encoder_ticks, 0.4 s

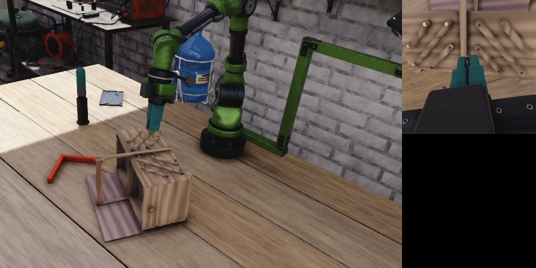R joints -40 2 -43 110 -8 65 -9, 384 9 226, 23 11 -97, -25 -95 -17, 6. Camera 1016 626 708, -71 -51 -49, -63 77 12
1594,2070,1556,3303,1957,2788,1940,6

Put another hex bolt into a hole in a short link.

1550,2072,1605,3344,1922,2651,1960,0
